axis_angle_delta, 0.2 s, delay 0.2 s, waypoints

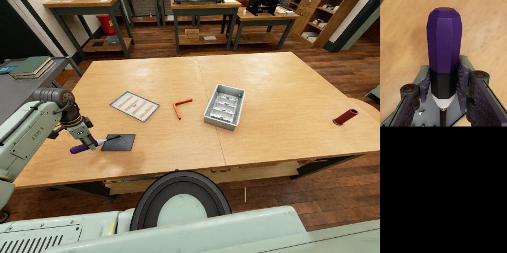R 562 401 827, -11 14 -98, 80 60 0, 30. Base. Head -8 54. Camera 229 -10 1340, 58 -8 -81, -14 -99 0

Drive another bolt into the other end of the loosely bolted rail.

position: 2.7 1.1 0.0; rotation: 0.02 -0.02 -1.00 14.8; gripper: 0.0
base: 0.0 0.0 0.0
